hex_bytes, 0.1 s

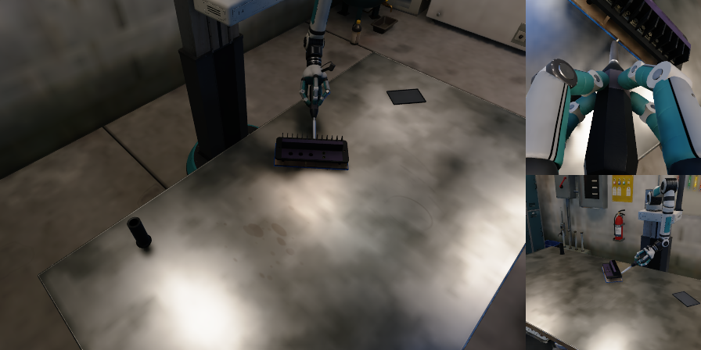R 196 879 1124, -2 59 -81, -95 24 19, 26, tips 0 -21 144, 20 -7 144, 12 17 145, -13 17 145, -21 -7 145. Base. Camera 973, -1 76 65, 100 1 0

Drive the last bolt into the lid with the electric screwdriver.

7F67FE8007F87F87FAEDD80080080C80080080080080080080080080080380F7FF800800800
